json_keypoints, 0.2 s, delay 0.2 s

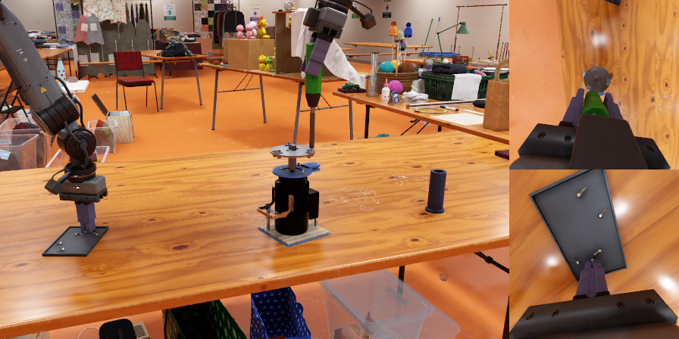R 46 -328 776, -3 2 -100, -71 -71 0, 2. L 350 86 1141, -16 -30 -94, -88 48 -1, 37. Base. Camera 1160 -602 1236, -79 53 -29, 56 83 -1
{"right": {"points": [49.1, -331.2, 895.4, 53.6, -320.7, 775.5, 38.4, -336.0, 775.5]}, "left": {"points": [369.0, 122.4, 1253.5, 325.1, 99.9, 1140.5, 374.7, 72.5, 1140.8]}, "base": [0.0, 0.0, 0.000]}

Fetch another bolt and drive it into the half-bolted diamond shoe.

{"right": {"points": [49.6, -331.3, 894.4, 53.5, -321.1, 774.5, 39.3, -335.3, 774.5]}, "left": {"points": [369.0, 122.4, 1252.9, 341.1, 91.1, 1140.1, 358.6, 81.4, 1140.2]}, "base": [0.1, -0.2, 0.000]}
